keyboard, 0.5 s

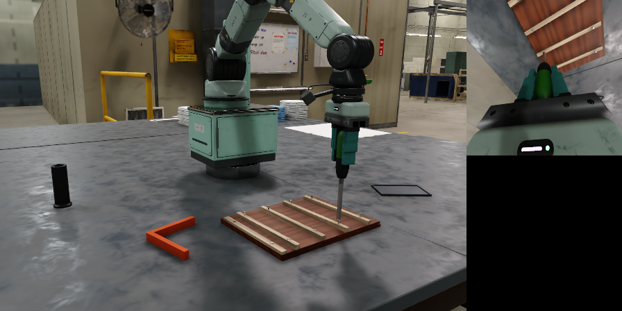R 243 191 818, 0 100 0, -31 0 95, 29. Camera 371, 0 22 97, 100 0 0

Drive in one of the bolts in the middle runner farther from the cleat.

> f5 x29
